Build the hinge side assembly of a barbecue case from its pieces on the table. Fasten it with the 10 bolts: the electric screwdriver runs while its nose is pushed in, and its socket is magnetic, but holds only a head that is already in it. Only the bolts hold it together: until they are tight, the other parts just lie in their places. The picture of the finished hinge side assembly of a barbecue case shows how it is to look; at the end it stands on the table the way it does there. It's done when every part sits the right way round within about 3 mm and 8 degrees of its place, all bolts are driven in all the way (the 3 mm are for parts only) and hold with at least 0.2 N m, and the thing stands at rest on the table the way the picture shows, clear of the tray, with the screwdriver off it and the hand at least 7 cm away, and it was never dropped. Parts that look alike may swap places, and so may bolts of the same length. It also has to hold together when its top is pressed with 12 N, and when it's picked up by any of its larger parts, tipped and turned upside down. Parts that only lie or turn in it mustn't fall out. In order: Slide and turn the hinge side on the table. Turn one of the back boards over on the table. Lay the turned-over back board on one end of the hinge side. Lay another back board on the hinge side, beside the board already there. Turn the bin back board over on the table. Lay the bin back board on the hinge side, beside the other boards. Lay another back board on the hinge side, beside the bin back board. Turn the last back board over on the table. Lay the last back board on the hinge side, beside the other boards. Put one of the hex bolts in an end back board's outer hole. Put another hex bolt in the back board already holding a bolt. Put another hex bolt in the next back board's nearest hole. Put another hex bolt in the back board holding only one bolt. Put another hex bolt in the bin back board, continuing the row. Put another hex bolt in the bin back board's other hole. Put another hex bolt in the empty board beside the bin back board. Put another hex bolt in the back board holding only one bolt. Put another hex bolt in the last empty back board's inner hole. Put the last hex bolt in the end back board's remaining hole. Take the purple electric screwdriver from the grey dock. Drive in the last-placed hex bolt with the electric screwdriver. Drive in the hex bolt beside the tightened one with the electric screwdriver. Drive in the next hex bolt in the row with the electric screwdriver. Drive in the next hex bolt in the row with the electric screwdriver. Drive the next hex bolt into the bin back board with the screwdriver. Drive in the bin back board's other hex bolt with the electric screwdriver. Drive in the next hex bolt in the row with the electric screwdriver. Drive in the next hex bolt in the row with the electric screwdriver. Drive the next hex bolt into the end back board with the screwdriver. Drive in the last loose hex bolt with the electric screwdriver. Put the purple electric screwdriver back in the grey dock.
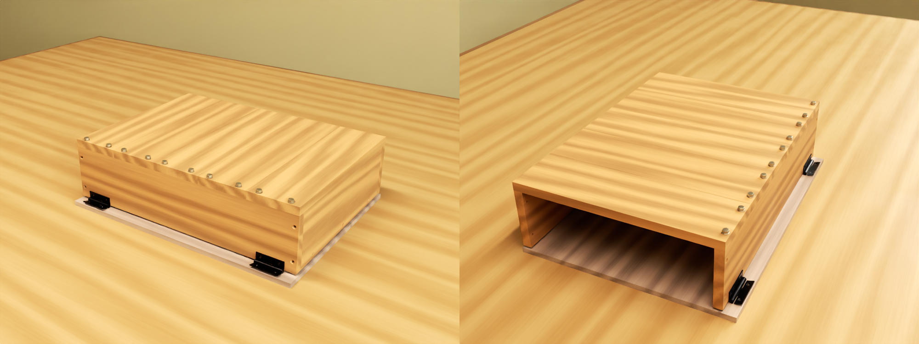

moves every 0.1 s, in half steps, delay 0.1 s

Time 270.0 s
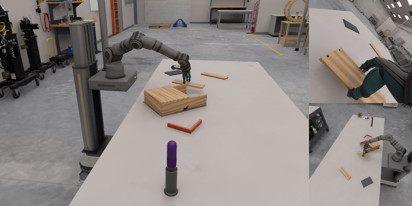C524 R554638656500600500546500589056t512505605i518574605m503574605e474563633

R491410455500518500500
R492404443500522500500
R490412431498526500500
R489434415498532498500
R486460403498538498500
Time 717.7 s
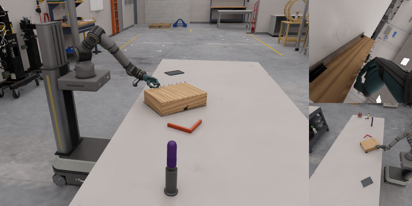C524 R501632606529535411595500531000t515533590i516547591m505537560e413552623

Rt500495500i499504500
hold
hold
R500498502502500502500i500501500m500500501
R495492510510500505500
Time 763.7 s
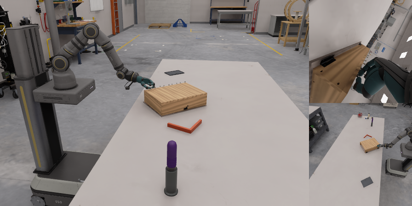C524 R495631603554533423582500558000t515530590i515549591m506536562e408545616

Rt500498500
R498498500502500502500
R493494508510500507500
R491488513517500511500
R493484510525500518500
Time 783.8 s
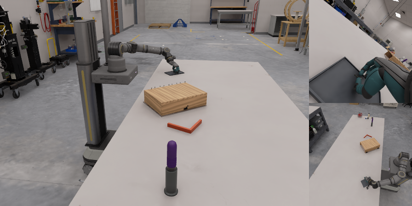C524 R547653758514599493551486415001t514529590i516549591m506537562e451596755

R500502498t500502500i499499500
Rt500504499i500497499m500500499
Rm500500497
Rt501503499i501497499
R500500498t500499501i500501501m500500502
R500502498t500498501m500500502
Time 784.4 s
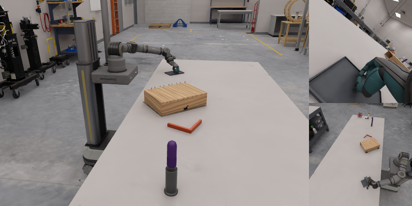C524 R547654758514599493551486415000t515533589i516547591m506537560e451596755

Rt500502501i500497501m500500503
Rt500503501
Ri501495500
Rt500499500i500499499
Rt500501499i500497498m500500498
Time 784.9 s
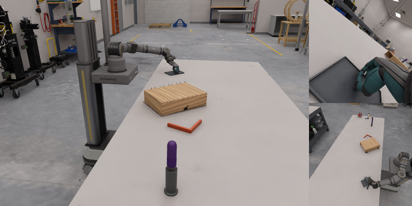C524 R547654758514599493551486415000t515534590i516545592m506536563e451596755

R502502498t500502498i500497497m500500497
hold
R500500498m500500497
R500500498m500500497
hold
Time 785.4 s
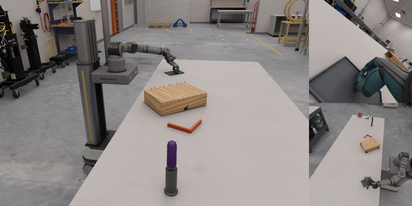C524 R547654758514599493551486415000t515534589i516545591m506537559e451596754

Ri501497499m500500497
hold
Rt501503499m500500498
Rm500501498
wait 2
Re522426495
hold
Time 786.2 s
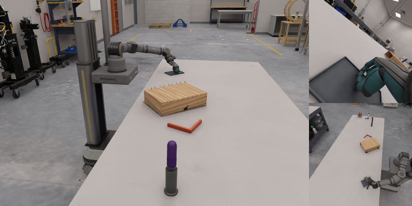C524 R547654758514599493551486415000t515534589i517544591m506538554e451596754

R500496504
R500492502
R500484500
R502476498i500497499
R502472496
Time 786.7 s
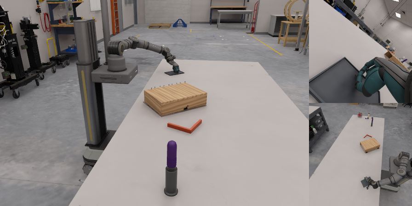C524 R547652758514599493551486415000t515534590i517545592m506538554e454586754

R502474498
hold
hold
hold
hold
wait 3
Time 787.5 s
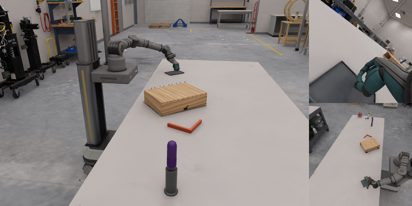C524 R547648758514599493551486415000t515534590i516544592m506538554e454583754

hold
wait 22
R500496498
R500482498t501502499i500498499
R498468498i500499499m500500501
R498454498
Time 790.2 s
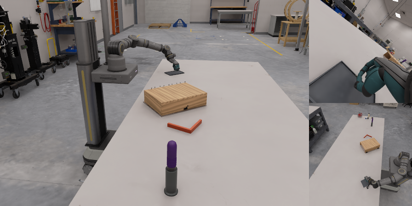C524 R547648758514599493551486415000t515534590i516544592m506538554e453583754

R500450498m500499502
R502450498t500501499
R502456498
R500472498m500500501
R500486498
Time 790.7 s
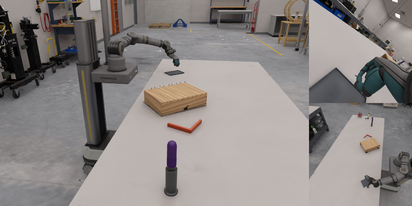C524 R547637758514599493551486415000t515534589i516545592m506537556e452577754

Rt500501500m500500501
hold
hold
hold
hold
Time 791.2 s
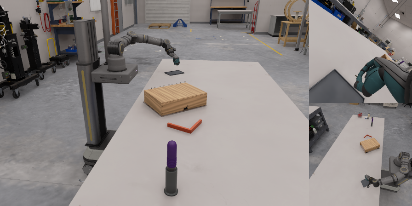C524 R547636758514599493551486415000t515534590i516545592m506537557e452576754

B494496500
Rm500500501 B484490500
B472483500
B462477500
B454472500
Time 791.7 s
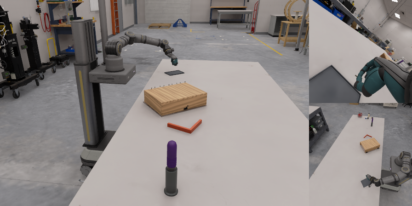C524 R541636755514599493551487415000t515534590i516545592m506537558e445576752

B448468501
B444466501
B444466500
B446467500
B451470500
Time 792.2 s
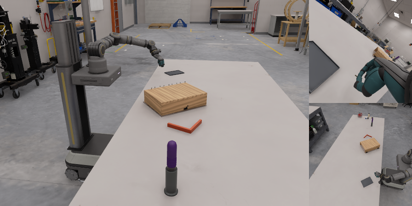C524 R511636744514599493551486415000t515534590i516545592m506537558e416576740

B459475501
B469481501
B480487500
B491494500
hold
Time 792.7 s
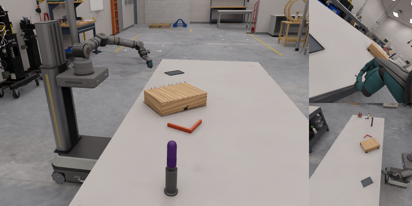C524 R490636736514599493551486415000t515534590i516545592m506537558e395577732

hold
hold
Ri500499500
hold
Rt500502499
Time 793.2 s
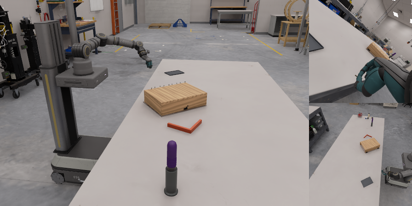C524 R490636735514599493551486415000t515534590i516545592m506537558e395576732

hold
hold
hold
Ri500498499
hold
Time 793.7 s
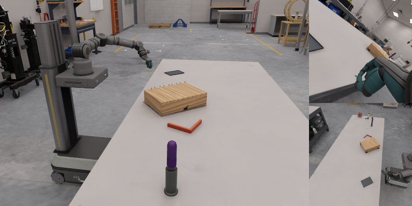C524 R490636735514599493551486415000t515534590i516545592m506537558e395576732

hold
R500498496
R502496474502494502500
R501494448502484506500
R501492418501476508500
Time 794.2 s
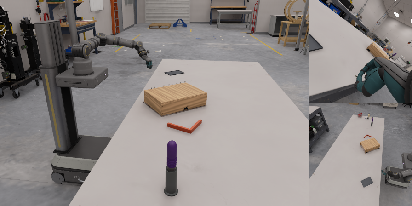C524 R490635733514599494553487416000t515534590i516545592m506537558e394576732

R500492400501470510500
R499490386503466512500
R500490382503464512500
R502488378503464512500
R504490378501464512500
